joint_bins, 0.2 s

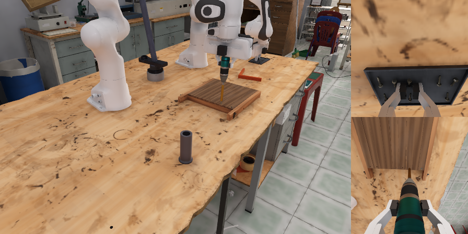R joints 16 0 14 137 -1 43 -59, 486 -116 217, 1 -2 -100, 100 0 1, 35. L joints -28 25 -13 146 32 11 -78, 352 677 16, 0 0 -100, 11 99 0, 10. Camera 935 -1072 560, -51 70 -50, 80 59 0

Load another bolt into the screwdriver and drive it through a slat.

128 128 128 129 128 127 128 1 128 128 128 128 128 128 128 31
